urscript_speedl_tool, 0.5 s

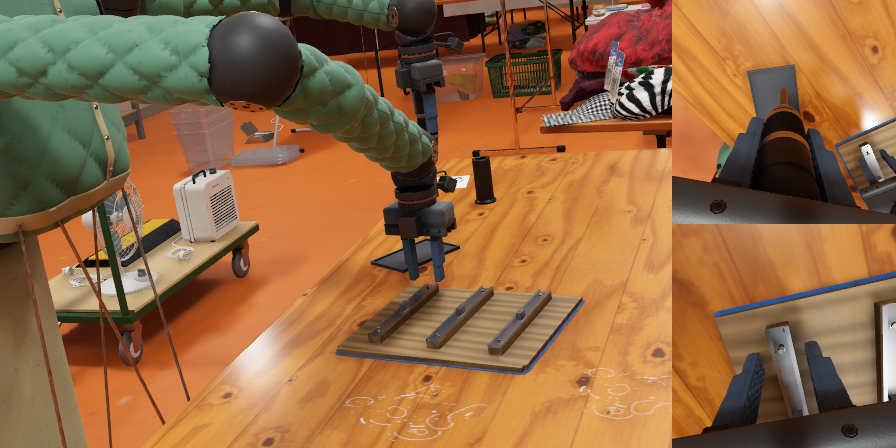R 64 584 1593, 0 100 0, 86 0 -50, 36. L 113 386 1843, 0 100 0, 29 0 -96, 35. Camera 635, -4 29 96, 99 15 0

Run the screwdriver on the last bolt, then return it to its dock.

speedl(in_tool([0.000, 0.000, 0.000, 0.00, 0.00, 0.00]), a=5) # right
rq_move(171) # right
speedl(in_tool([0.000, 0.000, 0.000, 0.00, 0.00, 0.00]), a=5) # left
rq_move(197) # left
